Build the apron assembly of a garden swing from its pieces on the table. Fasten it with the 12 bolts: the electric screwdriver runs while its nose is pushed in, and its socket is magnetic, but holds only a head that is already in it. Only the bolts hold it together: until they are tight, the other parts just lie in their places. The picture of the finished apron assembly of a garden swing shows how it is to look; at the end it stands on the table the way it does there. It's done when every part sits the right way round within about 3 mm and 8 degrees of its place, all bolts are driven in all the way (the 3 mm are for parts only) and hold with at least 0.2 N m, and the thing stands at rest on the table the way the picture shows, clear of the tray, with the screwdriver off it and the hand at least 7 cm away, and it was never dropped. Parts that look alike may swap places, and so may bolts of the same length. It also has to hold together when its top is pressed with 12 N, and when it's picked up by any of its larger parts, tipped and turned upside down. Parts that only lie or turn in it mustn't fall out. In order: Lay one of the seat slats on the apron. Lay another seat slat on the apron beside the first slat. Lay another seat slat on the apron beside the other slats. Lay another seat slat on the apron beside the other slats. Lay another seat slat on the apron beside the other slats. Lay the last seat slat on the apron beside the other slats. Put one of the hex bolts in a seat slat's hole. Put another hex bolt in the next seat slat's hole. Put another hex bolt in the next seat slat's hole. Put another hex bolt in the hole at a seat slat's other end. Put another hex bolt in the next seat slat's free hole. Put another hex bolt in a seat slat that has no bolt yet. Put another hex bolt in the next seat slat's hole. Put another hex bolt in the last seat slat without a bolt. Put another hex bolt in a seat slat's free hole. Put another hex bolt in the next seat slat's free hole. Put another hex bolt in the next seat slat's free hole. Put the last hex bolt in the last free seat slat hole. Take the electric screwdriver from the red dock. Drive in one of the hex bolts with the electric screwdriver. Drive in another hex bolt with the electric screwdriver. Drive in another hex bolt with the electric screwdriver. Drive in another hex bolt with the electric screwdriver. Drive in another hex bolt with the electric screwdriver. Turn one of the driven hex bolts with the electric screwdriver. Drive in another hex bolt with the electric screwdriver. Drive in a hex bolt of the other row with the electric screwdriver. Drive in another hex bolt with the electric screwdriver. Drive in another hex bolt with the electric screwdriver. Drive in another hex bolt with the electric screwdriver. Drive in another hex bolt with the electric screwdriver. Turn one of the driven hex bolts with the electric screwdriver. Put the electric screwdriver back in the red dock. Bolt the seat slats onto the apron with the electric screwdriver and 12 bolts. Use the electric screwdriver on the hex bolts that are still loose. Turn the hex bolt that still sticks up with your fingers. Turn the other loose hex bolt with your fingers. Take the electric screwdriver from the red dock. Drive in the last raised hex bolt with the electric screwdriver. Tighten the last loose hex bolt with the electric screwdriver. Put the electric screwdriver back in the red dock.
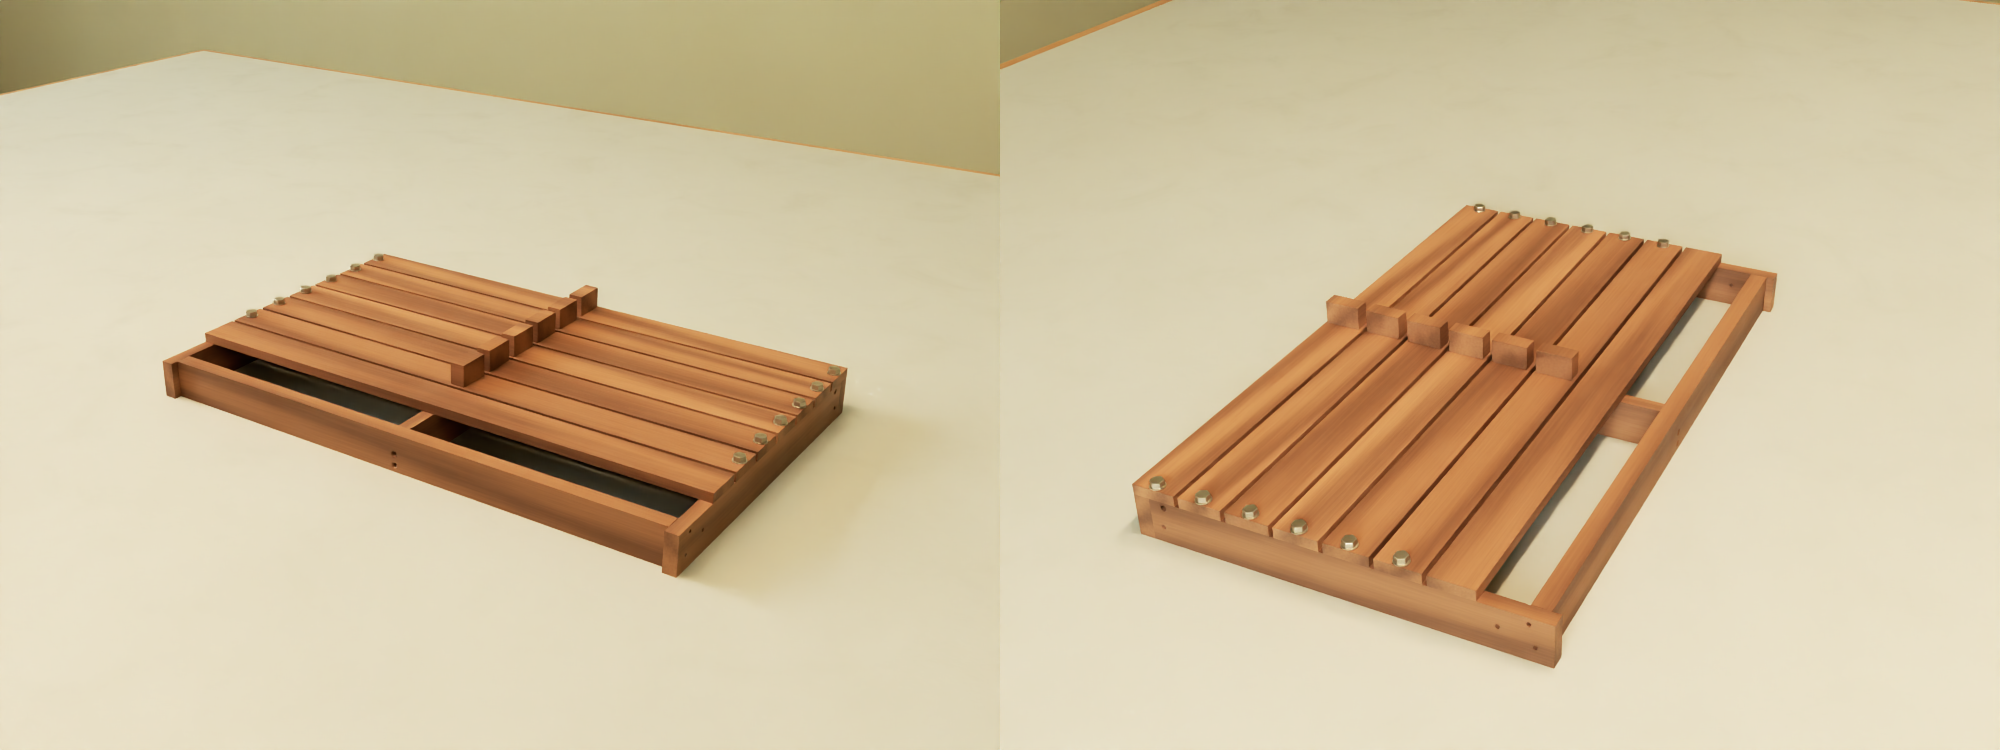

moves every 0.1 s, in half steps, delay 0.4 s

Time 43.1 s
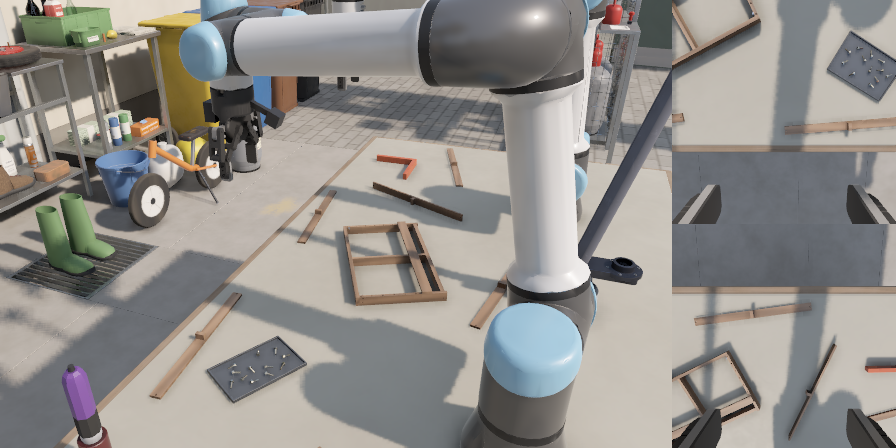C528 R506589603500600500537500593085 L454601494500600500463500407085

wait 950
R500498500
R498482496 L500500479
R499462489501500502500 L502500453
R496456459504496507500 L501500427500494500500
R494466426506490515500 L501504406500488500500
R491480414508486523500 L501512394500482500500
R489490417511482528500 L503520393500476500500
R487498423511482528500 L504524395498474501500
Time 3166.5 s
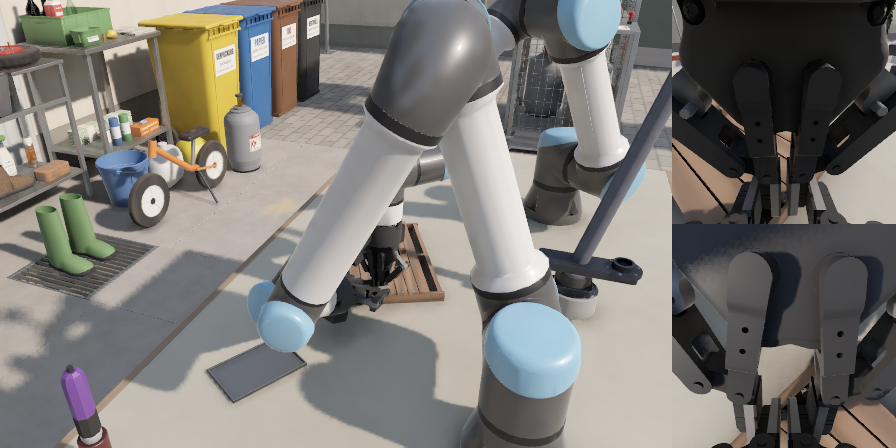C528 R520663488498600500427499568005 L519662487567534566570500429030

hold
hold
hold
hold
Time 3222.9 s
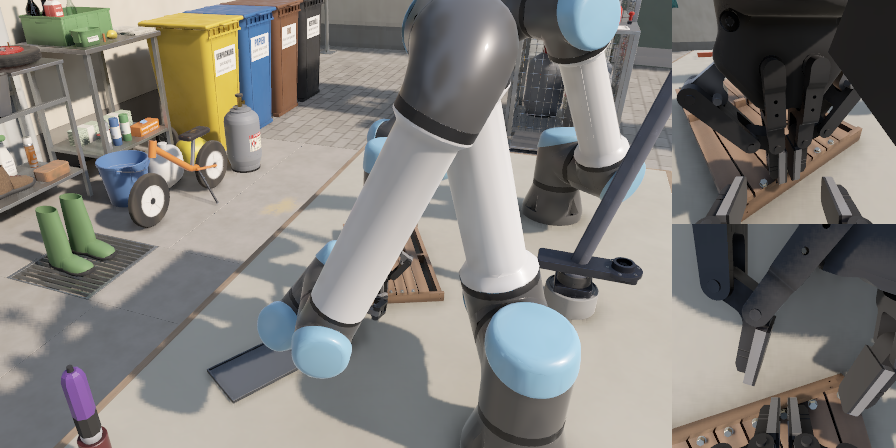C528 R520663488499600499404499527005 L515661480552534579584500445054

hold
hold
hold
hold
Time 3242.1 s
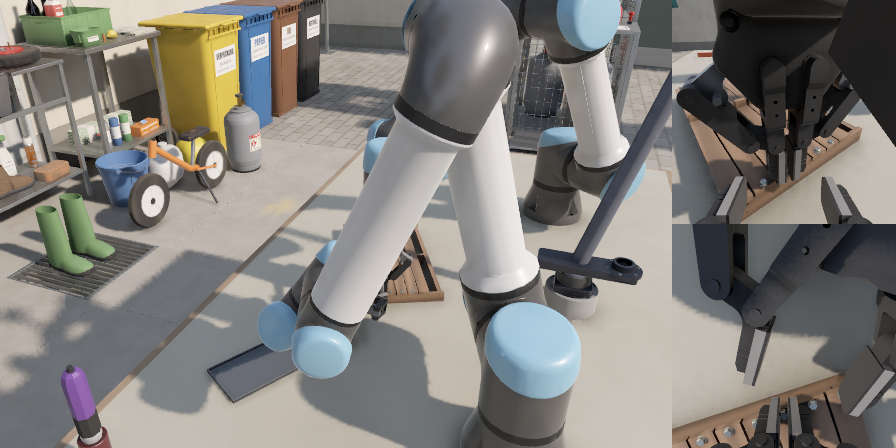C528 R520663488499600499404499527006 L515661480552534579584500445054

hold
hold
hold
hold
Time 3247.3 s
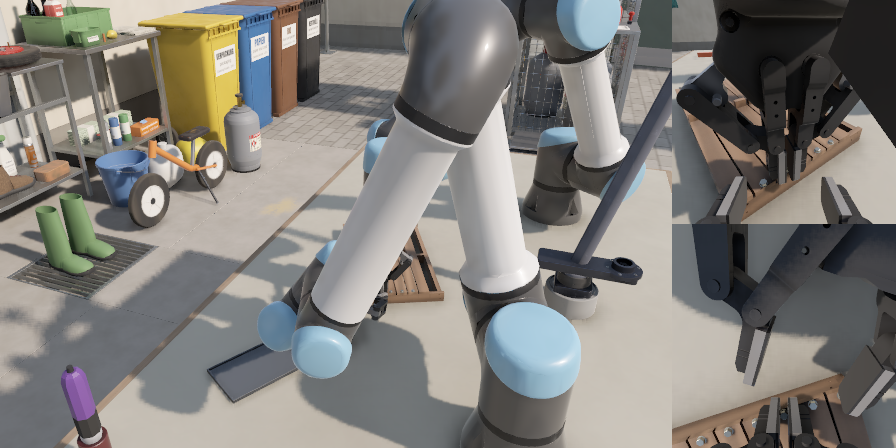C528 R520663488499600499404499527006 L515661480552534579584500445054

hold
hold
hold
hold
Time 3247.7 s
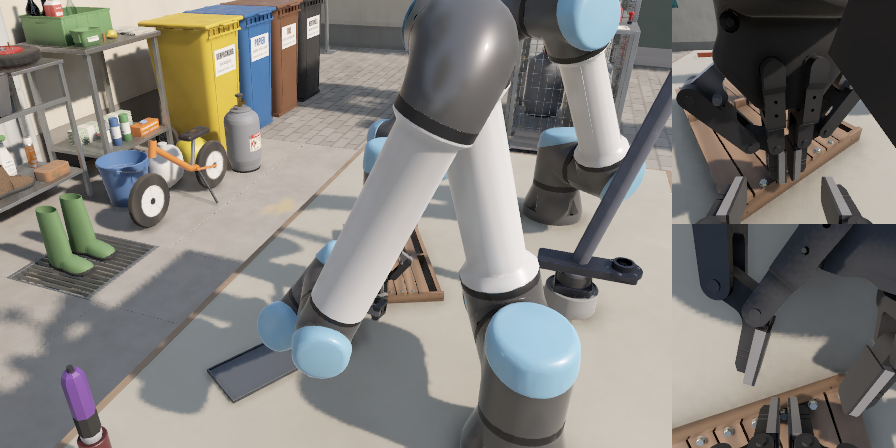C528 R520663488499600499404499527006 L515661480552534579584500445054

hold
hold
hold
hold
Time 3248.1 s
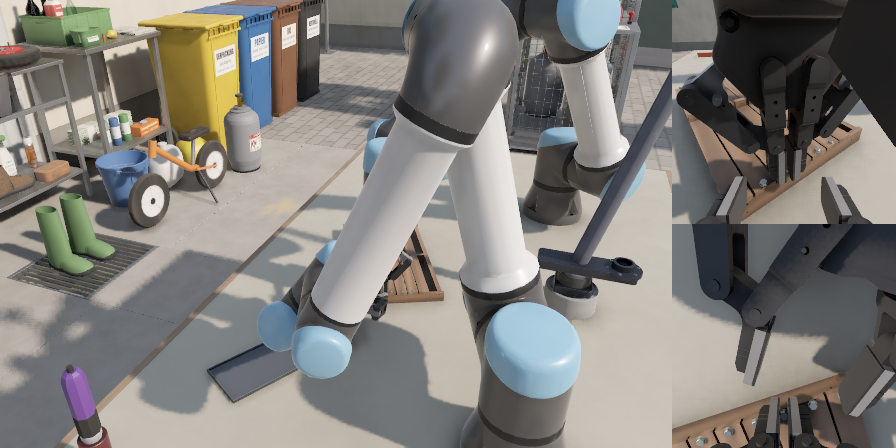C528 R520663488499600499404499527006 L515661480552534579584500445054

hold
hold
hold
hold
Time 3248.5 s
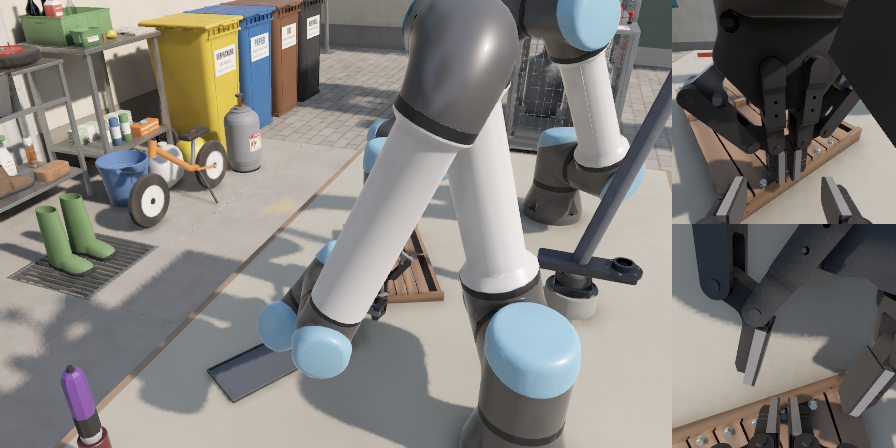C528 R520663488499600499404499527006 L515661480552534579584500445054

hold
hold
hold
hold
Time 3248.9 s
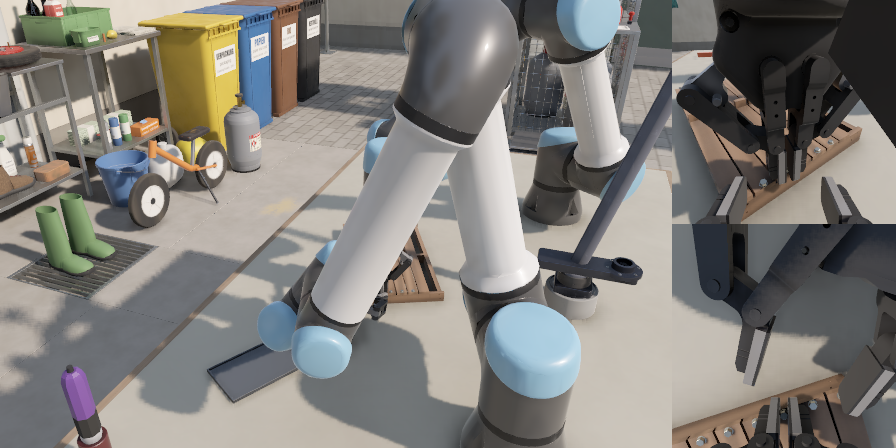C528 R520663488499600499404499527006 L515661480552534579584500445054

hold
hold
hold
hold
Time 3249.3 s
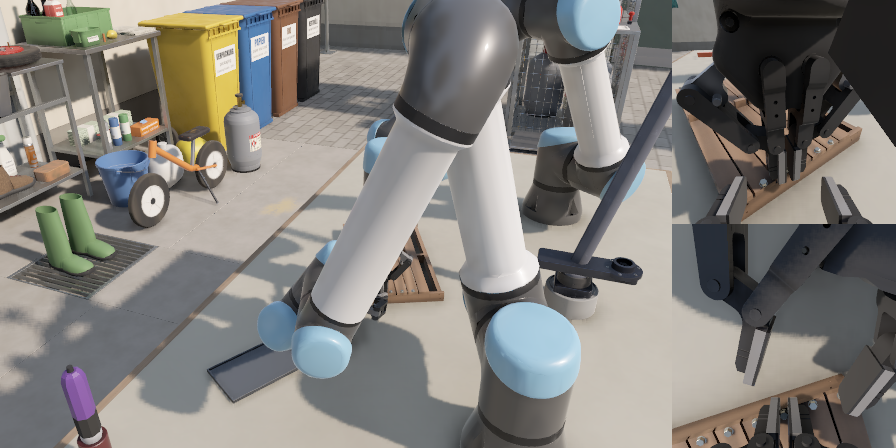C528 R520663488499600499404499527006 L515661480552534579584500445054

hold
hold
hold
hold
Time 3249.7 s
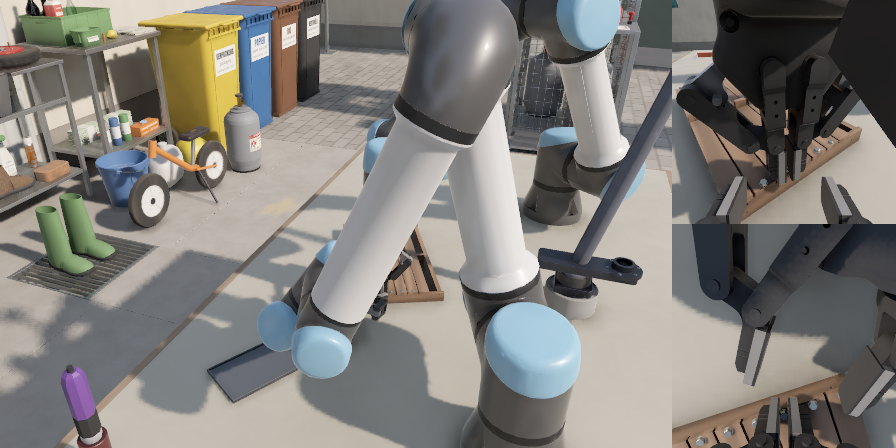C528 R520663488499600499404499527006 L515661480552534579584500445054

hold
hold
hold
hold
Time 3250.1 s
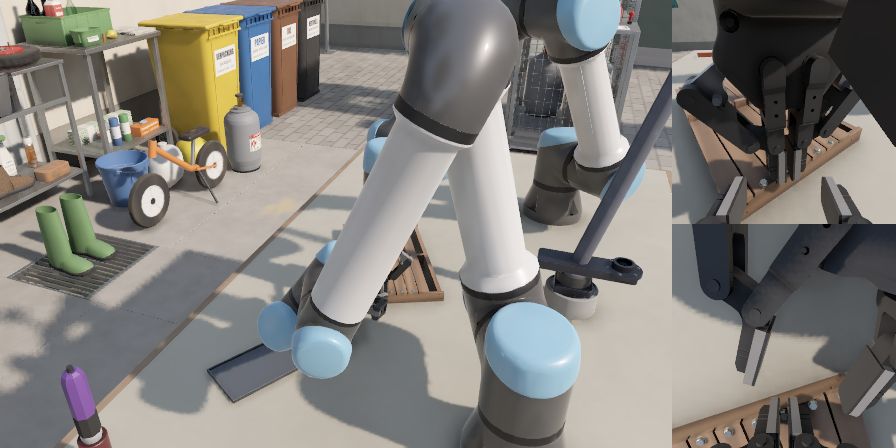C528 R520663488499600499404499527006 L515661480552534579584500445054

hold
hold
hold
hold
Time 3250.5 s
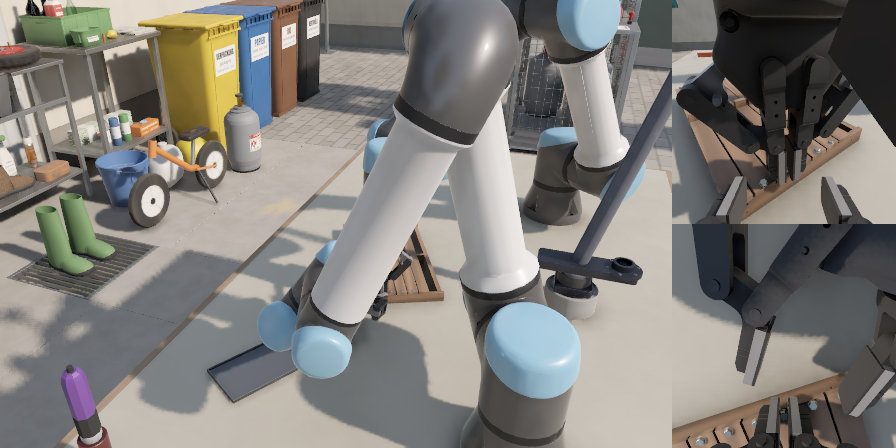C528 R520663488499600499404499527006 L515661480552534579584500445054

hold
hold
hold
hold
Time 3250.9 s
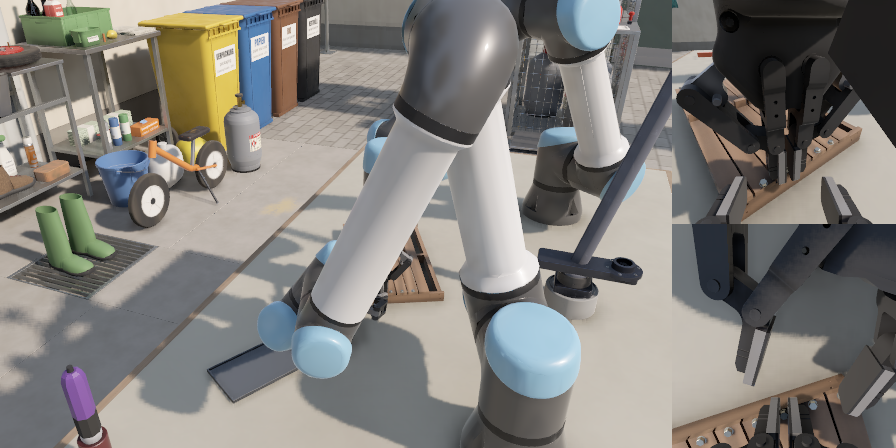C528 R520663488499600499404499527006 L515661480552534579584500445054

hold
hold
hold
hold
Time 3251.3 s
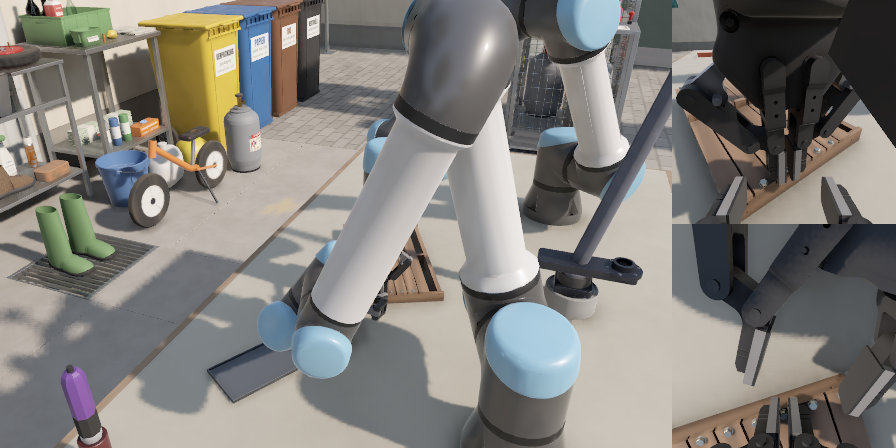C528 R520663488499600499404499527006 L515661480552534579584500445054

hold
hold
hold
hold
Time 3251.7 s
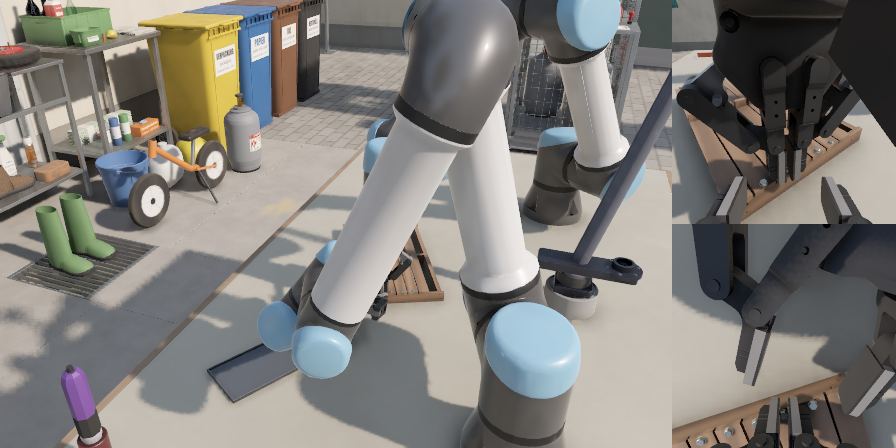C528 R520663488499600499404499527006 L515661480552534579584500445054

hold
hold
hold
hold
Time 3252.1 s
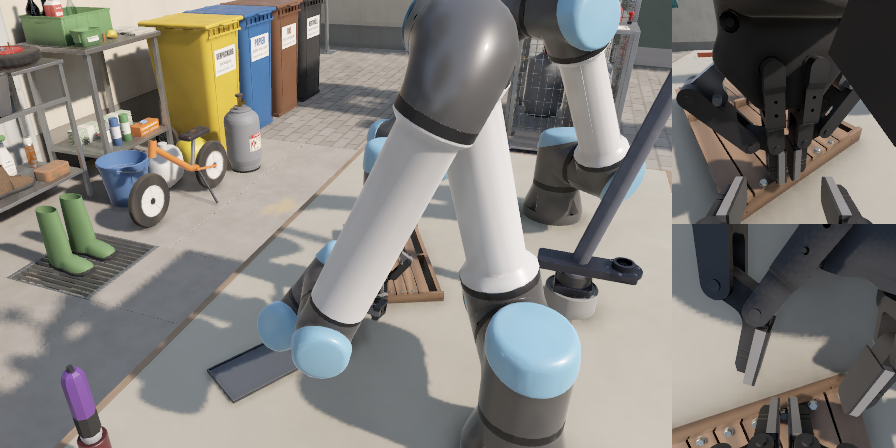C528 R520663488499600499404499527006 L515661480552534579584500445054

hold
hold
hold
hold
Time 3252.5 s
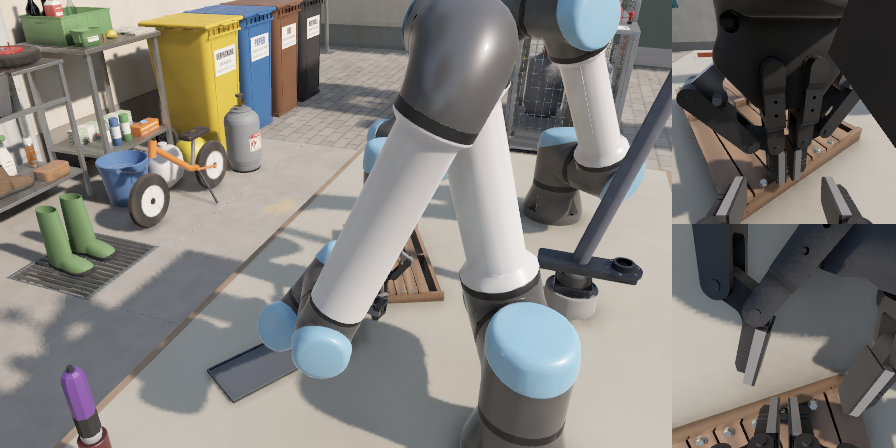C528 R520663488499600499404499527006 L515661480552534579584500445054

hold
hold
hold
hold
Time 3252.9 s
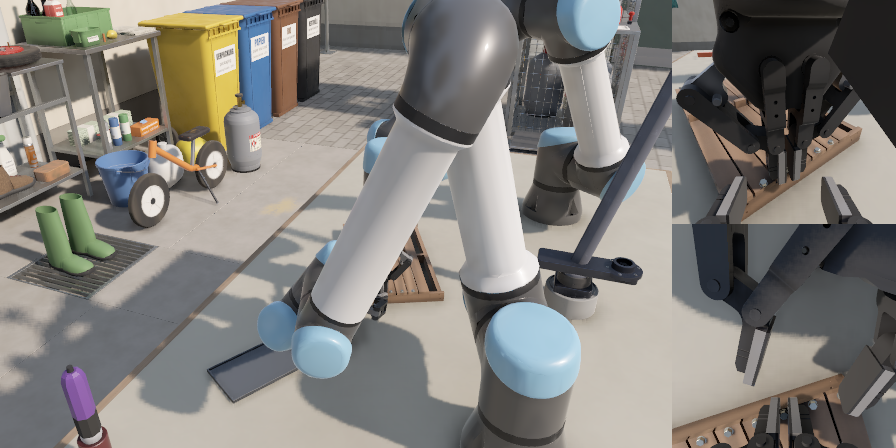C528 R520663488499600499404499527006 L515661480552534579584500445054

hold
hold
hold
hold
